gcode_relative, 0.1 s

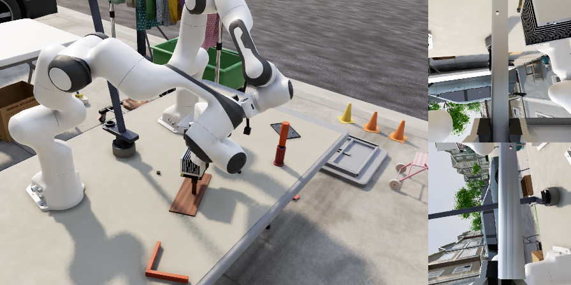R 454 -97 345, -90 42 -13, 7 -15 -99, 2. L 398 163 268, -77 -37 -52, 34 -93 17, 15. Camera 1164 -1007 1012, -48 70 -53, 80 59 6

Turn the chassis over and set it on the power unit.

T1 G91 G1 X0.8 Y-5.5 Z-23.0 A1.8 B0.3 C0.7 S0.0
T2 G91 G1 X-2.4 Y-4.8 Z-14.9 A1.4 B0.8 C0.2 S0.0
